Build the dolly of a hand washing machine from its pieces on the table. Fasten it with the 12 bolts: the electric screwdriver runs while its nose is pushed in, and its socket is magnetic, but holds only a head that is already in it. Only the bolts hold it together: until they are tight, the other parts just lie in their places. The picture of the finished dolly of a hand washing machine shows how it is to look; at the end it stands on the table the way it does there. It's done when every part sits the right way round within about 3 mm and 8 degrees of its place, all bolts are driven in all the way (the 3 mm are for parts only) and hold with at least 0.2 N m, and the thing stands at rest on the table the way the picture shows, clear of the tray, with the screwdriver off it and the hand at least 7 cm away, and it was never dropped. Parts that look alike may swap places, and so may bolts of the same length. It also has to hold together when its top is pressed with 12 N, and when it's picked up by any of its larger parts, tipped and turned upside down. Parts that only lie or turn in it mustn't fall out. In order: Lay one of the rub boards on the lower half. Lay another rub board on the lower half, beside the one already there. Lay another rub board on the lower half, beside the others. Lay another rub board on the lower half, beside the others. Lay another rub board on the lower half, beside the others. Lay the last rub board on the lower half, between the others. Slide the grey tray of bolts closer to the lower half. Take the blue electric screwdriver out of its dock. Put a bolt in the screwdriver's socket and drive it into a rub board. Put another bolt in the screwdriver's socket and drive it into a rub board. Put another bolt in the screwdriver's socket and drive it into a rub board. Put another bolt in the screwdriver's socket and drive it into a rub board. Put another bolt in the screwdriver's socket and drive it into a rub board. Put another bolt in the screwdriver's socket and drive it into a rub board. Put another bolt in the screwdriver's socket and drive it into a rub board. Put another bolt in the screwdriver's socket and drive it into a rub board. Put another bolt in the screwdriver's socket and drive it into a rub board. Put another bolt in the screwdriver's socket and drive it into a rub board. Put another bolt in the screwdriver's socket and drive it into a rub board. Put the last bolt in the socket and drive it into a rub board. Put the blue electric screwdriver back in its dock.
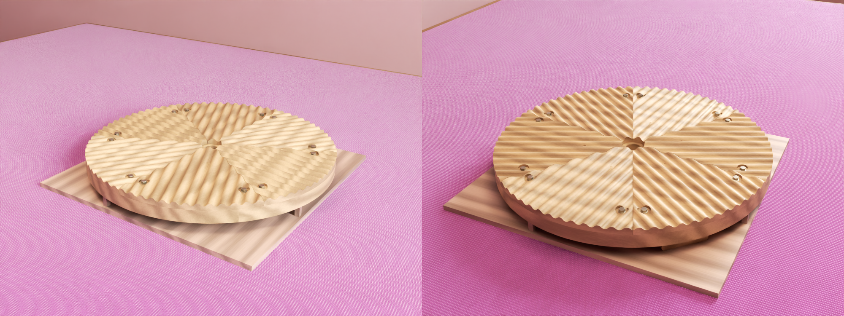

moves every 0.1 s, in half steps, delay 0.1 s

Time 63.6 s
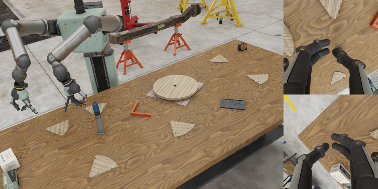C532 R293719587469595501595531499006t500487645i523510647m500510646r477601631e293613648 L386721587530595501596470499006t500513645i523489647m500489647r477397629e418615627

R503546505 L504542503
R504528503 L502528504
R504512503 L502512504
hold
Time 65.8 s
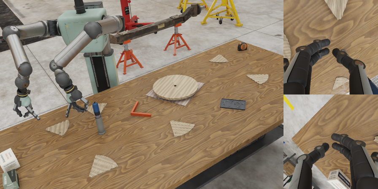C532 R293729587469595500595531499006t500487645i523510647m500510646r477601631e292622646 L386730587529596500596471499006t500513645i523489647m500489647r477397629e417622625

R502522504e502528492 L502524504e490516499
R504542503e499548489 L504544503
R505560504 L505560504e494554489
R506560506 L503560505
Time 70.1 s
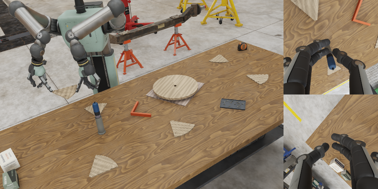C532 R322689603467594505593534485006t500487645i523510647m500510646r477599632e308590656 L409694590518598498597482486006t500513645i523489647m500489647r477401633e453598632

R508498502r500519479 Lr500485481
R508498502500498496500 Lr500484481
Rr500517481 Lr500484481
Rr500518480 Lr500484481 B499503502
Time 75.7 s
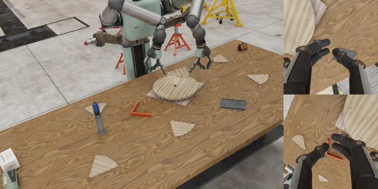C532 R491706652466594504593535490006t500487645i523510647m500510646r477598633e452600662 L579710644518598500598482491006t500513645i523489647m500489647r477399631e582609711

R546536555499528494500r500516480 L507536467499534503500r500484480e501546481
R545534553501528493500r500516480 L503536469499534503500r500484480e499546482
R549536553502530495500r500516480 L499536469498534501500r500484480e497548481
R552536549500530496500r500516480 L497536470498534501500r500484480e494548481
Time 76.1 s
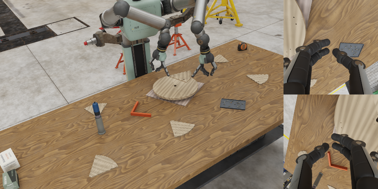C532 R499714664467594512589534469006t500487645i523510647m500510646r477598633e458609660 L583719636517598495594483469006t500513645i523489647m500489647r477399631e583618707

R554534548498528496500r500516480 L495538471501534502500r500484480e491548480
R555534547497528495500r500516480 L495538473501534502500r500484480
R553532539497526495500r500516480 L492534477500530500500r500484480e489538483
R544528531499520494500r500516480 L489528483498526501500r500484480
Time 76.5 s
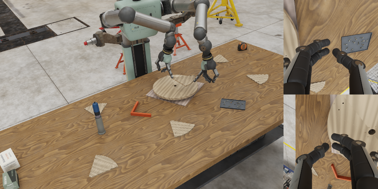C532 R510722675470594519579535449006t500487645i523510647m500510646r477598633e465618660 L585727629515598492584483449006t500513645i523489647m500489647r477399631e582627704

R534518520499514494500r500516480 L488520491499520503500r500485481e492530490
R525510512497510495500r500516480 L489514497501514502500r500485481
Rr500516480 L489506501r500485481
R507498496r500516480 Lr500485481
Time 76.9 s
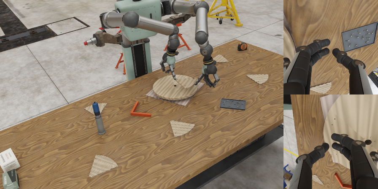C532 R516728681473594523572535440006t500487645i523510647m500510646r477598633e469625660 L585732625514598489577482438006t500513645i523489647m500489647r477399631e581633702

Rr500516480 Lr500485481
Rr500516480 Lr500485481
Rr500516480 Lr500485481
Rr500516480 Lr500485481
Rr500516480 Lr500485481
Rr500516480 Lr500485481
Rr500516480 Lr500485481
Rr500516480 Lr500485481
Rr500516480 Lr500485481
Rr500516480 Lr500485481
Rr500516480 Lr500485481
Rr500516480 Lr500485481
Rr500516480 Lr500485481
Rr500516480 Lr500485481
Rr500516480 Lr500485481
Rr500516480 Lr500485481
Rr500516480 Lr500485481
Rr500516480 Lr500485481
Rr500516480 Lr500485481
Rr500516480 Lr500485481
Rr500516480 Lr500485481
Rr500516480 Lr500485481
Rr500516480 Lr500485481
Rr500516480 Lr500485481
Rr500516480 Lr500485481
Rr500516480 Lr500485481
Rr500516480 Lr500485481
Rr500516480 Lr500485481
Rr500516480 Lr500485481
Rr500516480 Lr500485481
Rr500516480 Lr500485481
Rr500516480 Lr500485481
Rr500516480 Lr500485481
Rr500516480 Lr500485481
Rr500516480 Lr500485481
Rr500516480 Lr500485481
Rr500516480 Lr500485481
Rr500516480 Lr500485481
Rr500516480 Lr500485481
Rr500516480 Lr500485481
Rr500516480 Lr500485481
Rr500516480 Lr500485481
Rr500516480 Lr500485481
Rr500516480 Lr500485481
Rr500516480 Lr500485481
Rr500516480 Lr500485481
Rr500516480 Lr500485481
Rr500516480 Lr500485481
Rr500516480 Lr500485481
Rr500516480 Lr500485481
Rr500516480 Lr500485481
Rr500516480 Lr500485481
Rr500516480 Lr500485481
Rr500516480 Lr500485481
Rr500516480 Lr500485481
Rr500516480 Lr500485481
Rr500516480 Lr500485481
Rr500516480 Lr500485481
Rr500516480 Lr500485481
Rr500516480 Lr500485481
Rr500516480 Lr500485481
Rr500516480 Lr500485481
Rr500516480 Lr500485481
Rr500516480 Lr500485481
Rr500516480 Lr500485481
Rr500516480 Lr500485481
Rr500516480 Lr500485481
Rr500516480 Lr500485481
Rr500516480 Lr500485481
Rr500516480 Lr500485481
Rr500516480 Lr500485481
Rr500516480 Lr500485481
Rr500516480 Lr500485481
Rr500516480 Lr500485481
Rr500516480 Lr500485481
Rr500516480 Lr500485481
Rr500516480 Lr500485481
Rr500516480 Lr500485481
Rr500516480 Lr500485481
Rr500516480 Lr500485481
Rr500516480 Lr500485481
Rr500516480 Lr500485481
Rr500516480 Lr500485481
Rr500516480 Lr500485481
Rr500516480 Lr500485481
Rr500516480 Lr500485481
Rr500516480 Lr500485481
Rr500516480 Lr500485481
Rr500516480 Lr500485481
Rr500516480 Lr500485481
Rr500516480 Lr500485481
Rr500516480 Lr500485481
Rr500516480 Lr500485481
Rr500516480 Lr500485481
Rr500516480 Lr500485481
Rr500516480 Lr500485481
Rr500516480 Lr500485481
Rr500516480 Lr500485481
Rr500516480 Lr500485481
Rr500516480 Lr500485481
Rr500516480 Lr500485481
R504498495498498496500r500516480 L489502506r500485481
R505506493r500516480 L491514505504502503500r500485481
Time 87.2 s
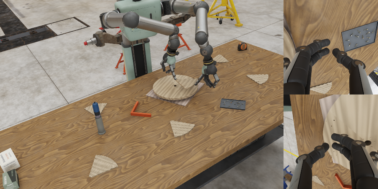C532 R517728681474594523571535439006t500487645i523510647m500510646r477598633e469625660 L585732625514598489576482438006t500513645i523489647m500489647r477399631e581633702

R508516489501498497500r500516480 L493528504r500485481
R511526487504498498500r500516480 L496542502506502503500r500485481
R511530487504496498500r500516480 L496546500505502502500r500485481
R508528489r500516480 L492530502498504492500r500485481
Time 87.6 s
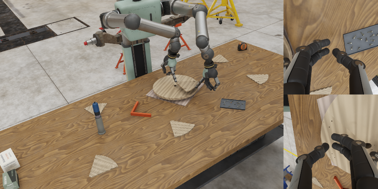C532 R518732680473593526571537441006t500487645i523510647m500510646r477598634e471628661 L586739624513599492577485438006t500513645i523489647m500489647r477399631e578637700

R505520493498498496500r500516480 L488506507489504483500r500485481
R504508495r500516480 L485494510489502488500r500485481
Rr500516480 L487494509r500485481
Rr500516480 Lr500485481
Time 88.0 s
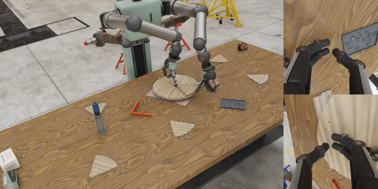C532 R518736679472592526571538441006t500487645i523510647m500510646r477598634e473632661 L586741624522596485575474439006t500513645i523489647m500489647r477399631e580638701

Rr500516480 Lr500485481
Rr500516480 Lr500485481
Rr500516480 Lr500485481
Rr500516480 Lr500485481
Rr500516480 Lr500485480
Rr500516480 Lr500485480
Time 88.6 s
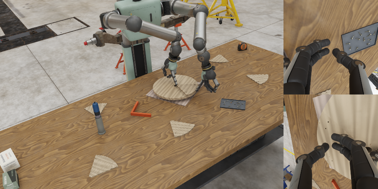C532 R518736679472592526571538441006t500487645i523510647m500510646r477598634e473632661 L586741624522596485575474439006t500513645i523489647m500489647r477399631e580638701

Rr500516480 Lr500485481
R502498495r500516480 L488500507r500485481
R498500496r500516480 L485504510r500485481
R497502499r500516480 L483506511r500485481
R499502498r500516480e503494501 L485506510r500485481
R501502497r500516480 L486504508r500485481
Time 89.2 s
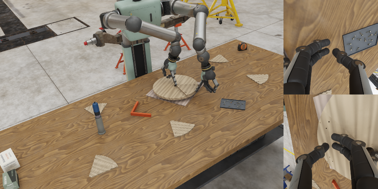C532 R517737680472592526571538441006t500487645i523510647m500510646r477598633e472632661 L585742625522596485575474439006t500513645i523489647m500489647r477399631e580638701

R501500497r500516480 L486502508r500485481
R501500497r500516480 L487504509r500485481
R503498496498498496500r500516480 L487502509r500485481
Rr500516480 Lr500485481
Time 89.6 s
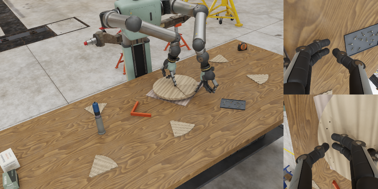C532 R517738680472592526572538441006t500487645i523510647m500510646r477598633e472632660 L585742625522596485575474439006t500513645i523489647m500489647r477399631e580638701

R504500495r500516480 L489504506r500484480
Rt500502500i500497500m500498500r500509491 L491504505t500497500i500503500m500503500r500493493
R499500498t500505500i500495500m500496500r500506494 Lt500495500i500505500m500505500r500497497
R496498500r500505495 Lt500495500r500498498
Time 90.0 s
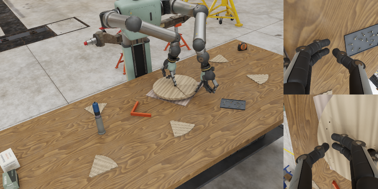C532 R517738680472593526572538441005t500487645i523510647m500510646r477598633e472632660 L585742625521597485575474439005t500512645i523490647m500490647r477399631e580638701

R493498504t500505500i500496500m500495500 L495502503t500495500i500505500m500505500
R494496506t500502499i500498499m500499499r500505496 L498500501t500494497i500505498m500505498r500497497
R494496506t500511495i500491496m500491496r500503498 L502498499t500484492i500513494m500514494r500499499
R495494503t500512494i500491496m500490496 L507496496t500483491i500512494m500514493r500502502
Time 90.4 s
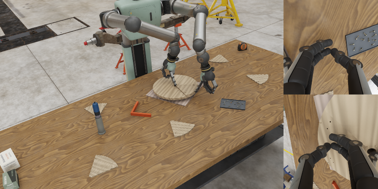C532 R516738681473593525572537442000t500492645i523505647m500507647r477599633e471631660 L584743625520597486575475438000t500508645i523496646m500493647r477401632e580638701

R496488500t500506497i500497499m500495498 L512494493t500491495i500503498m500508496r500498499
R499482498t500497500i500508502m500501499r500502498 L512494493t500502499i500490503m500500498r500496496
R502476499t500493501i500513503m500504500r500502498 L505496497t500508501i500484505m500497499
R504478498t500494501 Lm500497500r500496496
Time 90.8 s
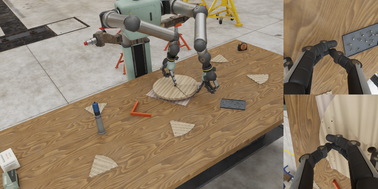C532 R516736680473593525572537442000t500493644i523500644m500508646r477601631e470630659 L587743624521597486575475438000t500505643i523502643m500492647r477401633e579639700

Lr500496496
R498496501 Lr500496496
hold
hold
hold
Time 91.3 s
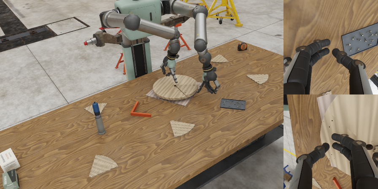C532 R517733680473593525572537442006t500488645i523511646m500511647r477602629e470628660 L587743623521597486575475438005t500513645i523490646m500490647r477403634e579639700

Lr500496496
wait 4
Lr500496496
hold
hold
hold
Lr500496497
hold
hold
Lr500496496
hold
Lr500496497
R497492499t500496500i500504500m500504500 L500490500r500498498
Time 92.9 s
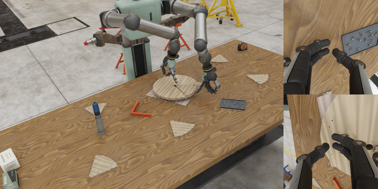C532 R517733680473593525572537442006t500488645i523511646m500511647r477602629e471628660 L587743623521597486575475438005t500513645i523490646m500490647r477401632e579639700

R494480494499498498500t500492500i500507500m500507500 L500476500r500496496
R482478476496490493500t500489500i500510500m500510500 L500462504500498500500r500498498
R466488450490482485500t500488500i500511500m500511500 L502456512500494500500
R453500430487474480500t500488500i500512500m500512500 L507462530500484500500
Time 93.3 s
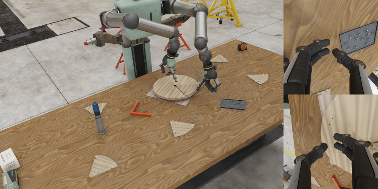C532 R515730677474594523575534444018t500482645i523517646m500517647r477602629e468626659 L588738623521597486575475439005t500513645i523490646m500489647r477398629e580636701

R447504420484468479500t500488500i500512500m500512500 L511476558503470501500
R447504415481466478500t500487500i500512500m500512500e427470479 L514486579503460501500
R451504410479464478500 L512490594500452500500
R462504414478464480500 L499490598500448500500
